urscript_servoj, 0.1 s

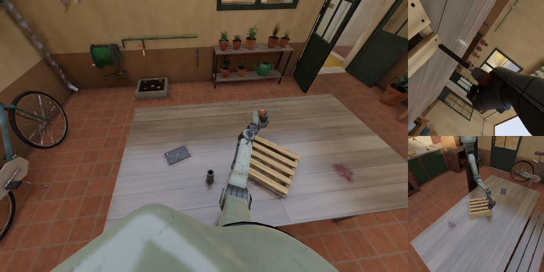R joints -32 30 62 -74 -20 -16, 834 319 196, 91 -42 -3, 42 91 -4, 0, tips 44 76 123, 27 48 78, 7 48 78, -13 45 70. Torso joints 629. Base. Head 50 50. Camera 78 58 845, 42 49 -77, 76 -64 0
servoj([-0.5506, 0.5314, 1.0780, -1.2962, -0.3487, -0.2778])
rq_move(255)
set_thumb([0.044, 0.076, 0.123])
set_index([0.027, 0.048, 0.078])
set_middle([0.007, 0.048, 0.078])
set_ring([-0.013, 0.045, 0.070])
set_torso([0.629])
set_base([0.000, 0.000, 0.0000])
set_head([0.8706, 0.8722])

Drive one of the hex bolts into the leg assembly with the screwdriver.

servoj([-0.5521, 0.5318, 1.0572, -1.3837, -0.3471, -0.1995])
set_thumb([0.043, 0.078, 0.122])
set_index([0.027, 0.056, 0.070])
set_middle([0.006, 0.056, 0.072])
set_ring([-0.014, 0.050, 0.066])
set_base([0.000, 0.000, -0.0001])
set_head([0.8679, 0.8725])
